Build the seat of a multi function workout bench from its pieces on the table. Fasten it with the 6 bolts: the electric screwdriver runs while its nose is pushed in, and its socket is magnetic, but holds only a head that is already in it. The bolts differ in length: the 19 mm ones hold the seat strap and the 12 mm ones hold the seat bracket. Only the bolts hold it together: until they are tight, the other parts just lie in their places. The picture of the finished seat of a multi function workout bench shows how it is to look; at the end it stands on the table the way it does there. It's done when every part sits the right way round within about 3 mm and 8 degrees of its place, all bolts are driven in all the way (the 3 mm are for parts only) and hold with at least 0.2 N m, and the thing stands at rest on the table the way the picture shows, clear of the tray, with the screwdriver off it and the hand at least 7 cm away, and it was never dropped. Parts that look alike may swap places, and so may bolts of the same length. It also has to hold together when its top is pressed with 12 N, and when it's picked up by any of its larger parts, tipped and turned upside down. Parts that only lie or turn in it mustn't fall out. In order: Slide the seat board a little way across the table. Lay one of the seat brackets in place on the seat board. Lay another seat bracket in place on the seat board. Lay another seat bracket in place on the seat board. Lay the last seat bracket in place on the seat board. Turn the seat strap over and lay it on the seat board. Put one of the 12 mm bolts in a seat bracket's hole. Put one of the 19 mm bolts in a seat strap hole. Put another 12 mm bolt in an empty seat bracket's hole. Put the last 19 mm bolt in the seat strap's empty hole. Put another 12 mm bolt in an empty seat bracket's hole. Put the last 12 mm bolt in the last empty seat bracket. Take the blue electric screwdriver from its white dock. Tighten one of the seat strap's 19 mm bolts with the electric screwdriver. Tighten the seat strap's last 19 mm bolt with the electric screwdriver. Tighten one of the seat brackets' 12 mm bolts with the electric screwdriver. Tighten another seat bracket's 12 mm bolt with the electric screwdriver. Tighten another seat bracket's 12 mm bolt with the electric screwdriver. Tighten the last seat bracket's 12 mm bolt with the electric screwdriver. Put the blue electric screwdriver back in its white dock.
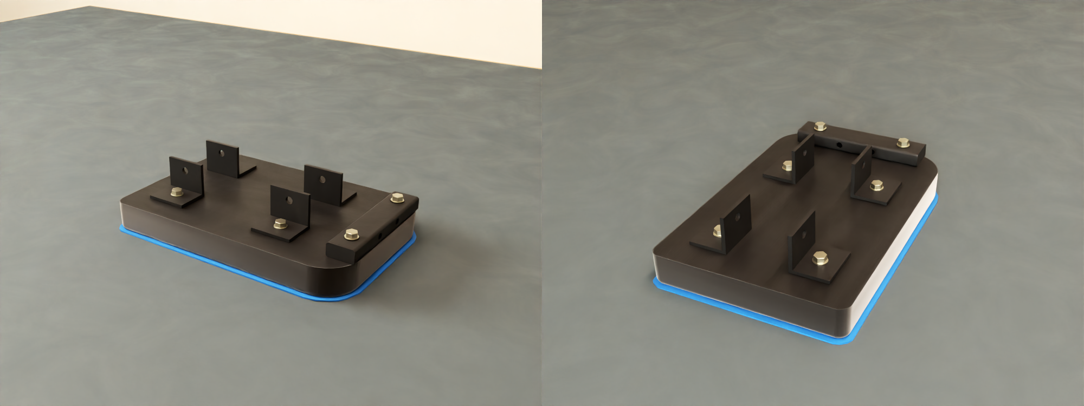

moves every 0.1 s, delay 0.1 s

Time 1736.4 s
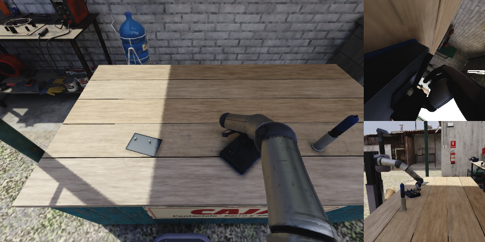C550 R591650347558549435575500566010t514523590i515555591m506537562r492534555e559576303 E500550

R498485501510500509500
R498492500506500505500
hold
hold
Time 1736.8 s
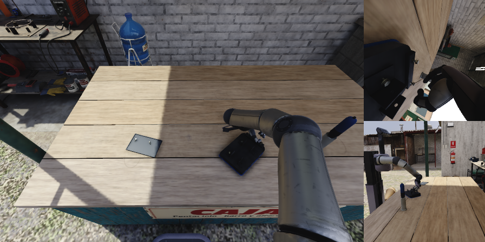C550 R593648347552561440576500565009t514524590i515555591m506537562r492534555e566572302 E500550

hold
hold
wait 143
B500504500
B500517500
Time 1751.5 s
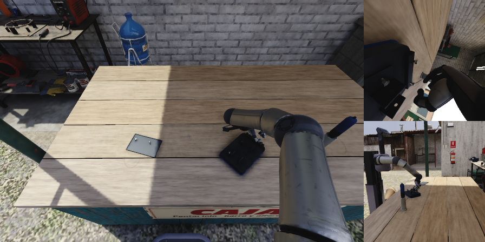C550 R593648347551561440576500565009t514524590i515555591m506537562r492534555e566572301 E500550

B500533500
B501545500
B501549501
B501544501
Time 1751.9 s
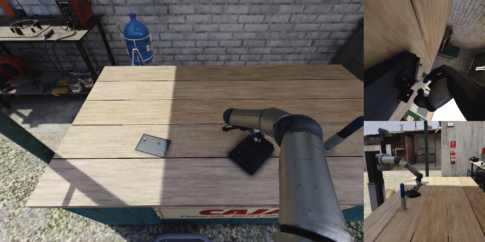C550 R584648348553561441575499566009t514524590i515555591m506537562r492534555e559572301 E500550

B500531500
hold
hold
hold
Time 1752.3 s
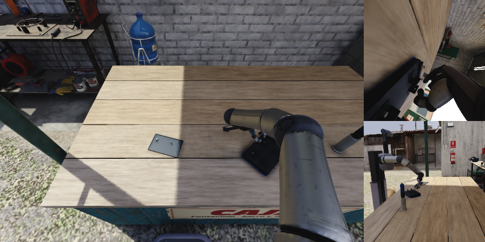C550 R595649346552561440576500565009t514524590i515555591m506537562r492534555e569573300 E500550

hold
hold
hold
hold
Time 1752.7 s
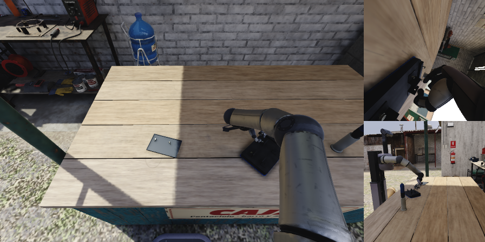C549 R591647350552561440575500566009t514524590i515555591m506537562r492534555e564571304 E500550

hold
hold
hold
hold
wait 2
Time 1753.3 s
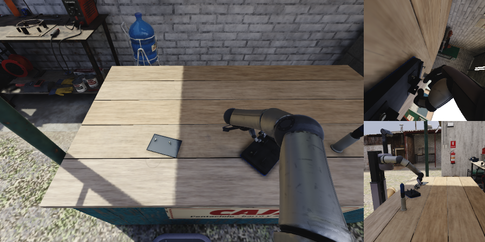C549 R591647350552561440575500566009t514524590i515555591m506537562r492534555e564571304 E500550

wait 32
R492499499501496501500
R481500499503488503500
R466501499505478505500
R452501497507470508500e508472494
R443501496507464511500
